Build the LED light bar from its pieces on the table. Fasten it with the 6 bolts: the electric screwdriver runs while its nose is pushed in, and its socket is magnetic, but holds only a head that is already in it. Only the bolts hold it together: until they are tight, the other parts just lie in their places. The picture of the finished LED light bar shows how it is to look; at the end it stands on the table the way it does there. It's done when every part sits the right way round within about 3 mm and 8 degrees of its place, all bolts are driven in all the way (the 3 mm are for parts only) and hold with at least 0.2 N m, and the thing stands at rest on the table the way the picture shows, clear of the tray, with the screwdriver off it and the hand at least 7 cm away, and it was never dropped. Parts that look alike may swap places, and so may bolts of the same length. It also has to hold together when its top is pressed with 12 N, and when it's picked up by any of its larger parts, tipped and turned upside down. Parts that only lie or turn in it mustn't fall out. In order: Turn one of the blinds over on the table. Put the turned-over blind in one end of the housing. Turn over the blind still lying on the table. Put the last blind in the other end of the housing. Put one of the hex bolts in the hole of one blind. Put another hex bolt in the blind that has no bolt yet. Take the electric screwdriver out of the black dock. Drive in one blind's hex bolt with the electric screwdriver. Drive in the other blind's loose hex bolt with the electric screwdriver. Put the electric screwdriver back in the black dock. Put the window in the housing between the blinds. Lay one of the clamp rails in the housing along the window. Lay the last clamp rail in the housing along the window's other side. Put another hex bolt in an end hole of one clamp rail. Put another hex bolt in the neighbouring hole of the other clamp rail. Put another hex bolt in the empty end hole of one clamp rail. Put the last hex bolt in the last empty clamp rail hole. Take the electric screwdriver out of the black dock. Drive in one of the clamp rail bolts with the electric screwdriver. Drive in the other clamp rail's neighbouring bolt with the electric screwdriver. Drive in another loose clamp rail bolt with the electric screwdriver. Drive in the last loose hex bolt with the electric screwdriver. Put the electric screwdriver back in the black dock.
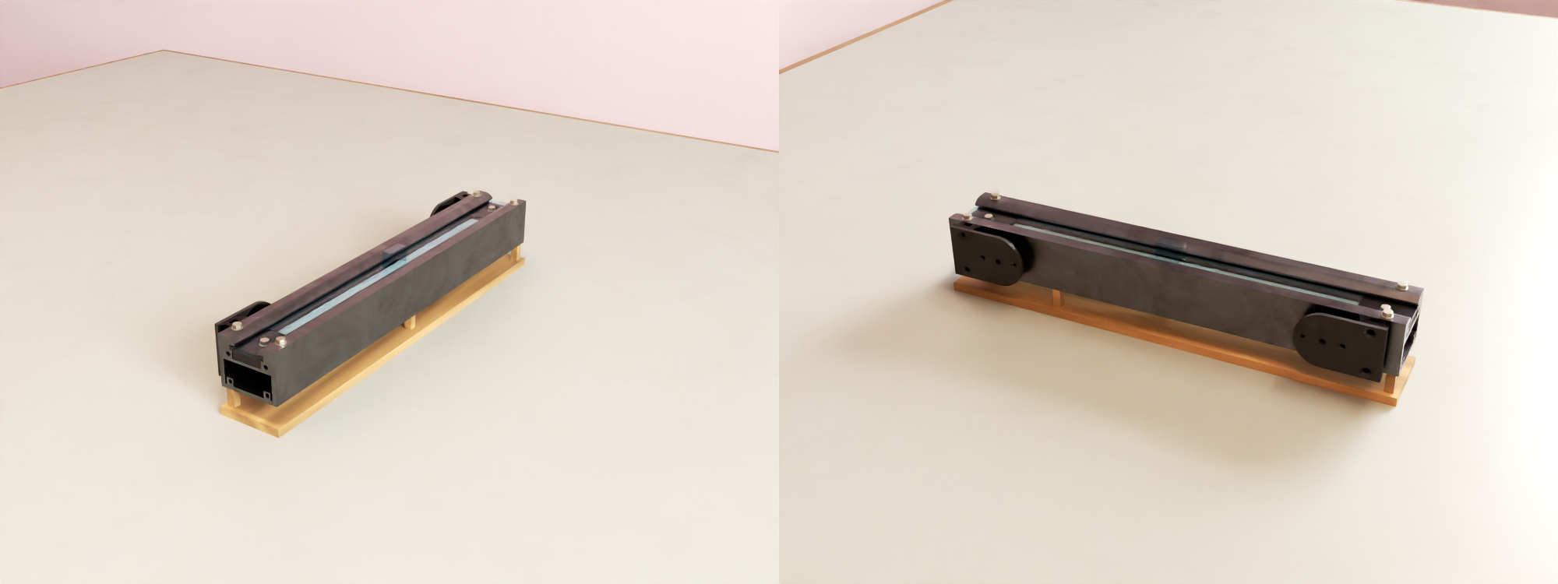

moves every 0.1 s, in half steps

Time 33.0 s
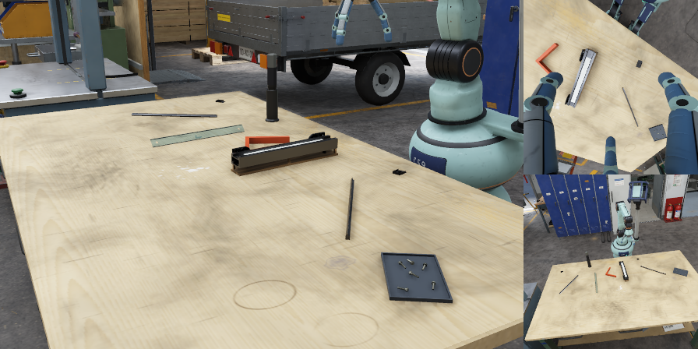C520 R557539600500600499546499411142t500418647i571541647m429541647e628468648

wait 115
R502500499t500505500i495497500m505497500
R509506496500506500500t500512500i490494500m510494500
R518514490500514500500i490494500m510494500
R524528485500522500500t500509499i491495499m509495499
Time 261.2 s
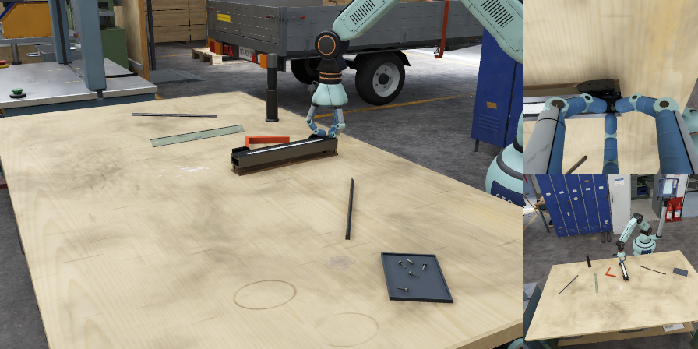C520 R546608622499600500600501495015t500485633i514508633m487507632e607493590

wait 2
R500498500
R500494500
R500488500
R500484500
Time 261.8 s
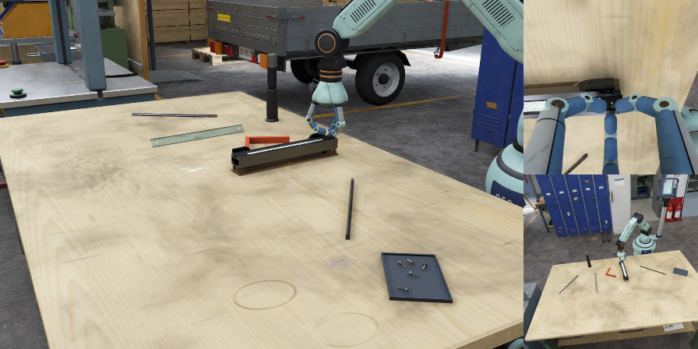C520 R546607622499600500600501495014t500485633i514508633m487507632e608492590

R500482500
R499482498
R497486499
R498492501
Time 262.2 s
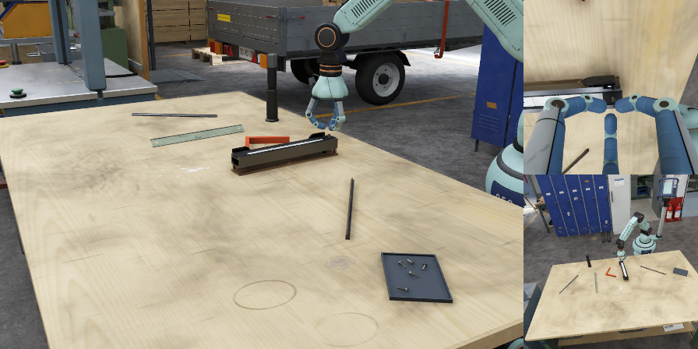C520 R545603622499600500600501495014t500485633i514508633m487507632e609491589

R498496501
hold
hold
hold
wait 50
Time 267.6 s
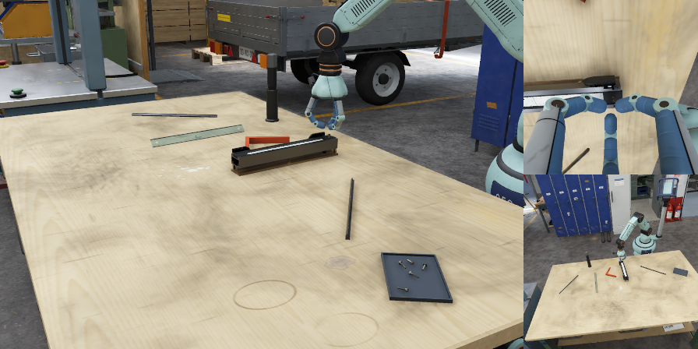C520 R545603622499600500600501495014t500485633i514508633m487507632e609491589

R502500495500496500500
R505500481500490500500
R505498467500480500500
R506498454500470500500
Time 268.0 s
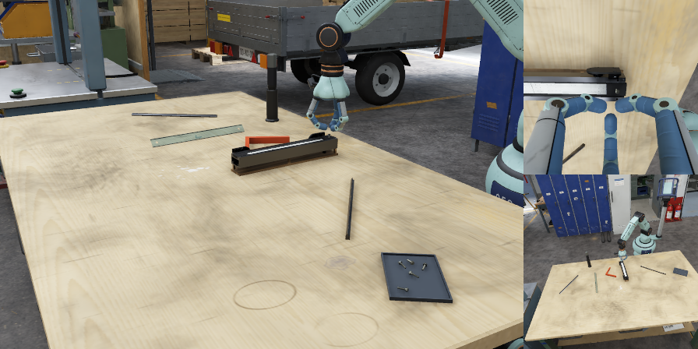C520 R546603618499600500600501503014t500485633i514508633m487507632e610490587

R509500440500464500500
R512502427500464500500
R515500418500464500500
R517500408500462500500
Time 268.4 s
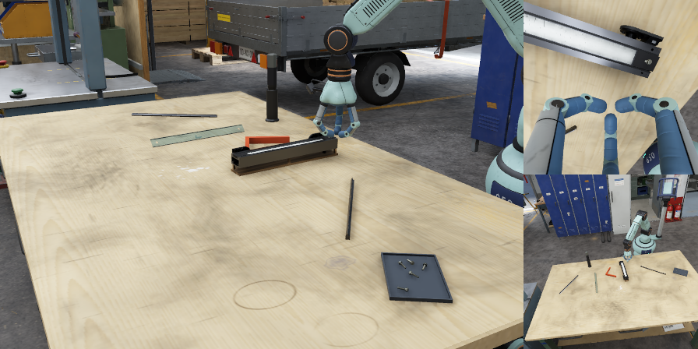C520 R549603601499600501594501533014t500485633i514508633m487507632e613487580

R517502399498462501500
R516504395498462501500
R514506396499464498500
R518506396499464498500
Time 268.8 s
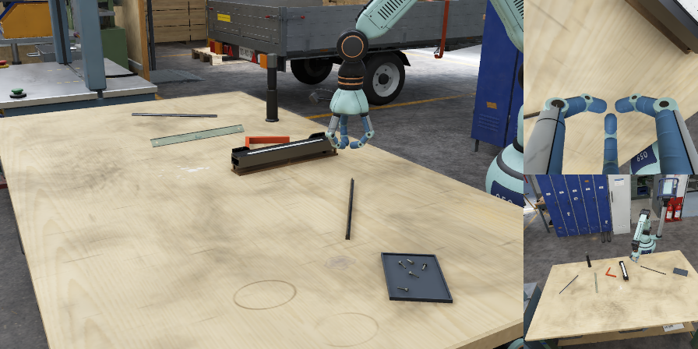C520 R553604578499600501581500559014t500485633i514508633m487507632e617484571

R519504398498462501500
R517502399498462501500
R516502400497464499500
R516504401497464499500
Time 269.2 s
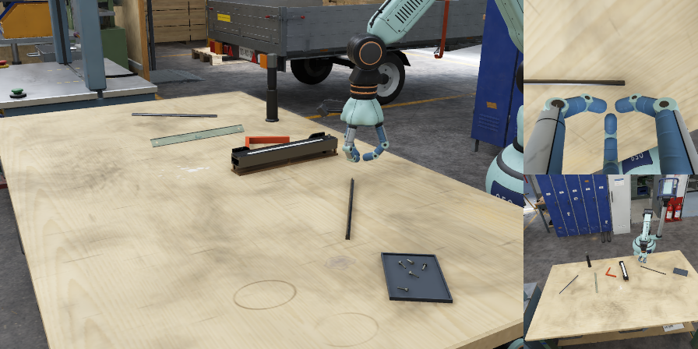C520 R557605555499600500561501579014t500485633i514508633m487507632e620483564

R516504401499462498500
R516504401500462500500
R515504398498464501500
R512504397497464499500
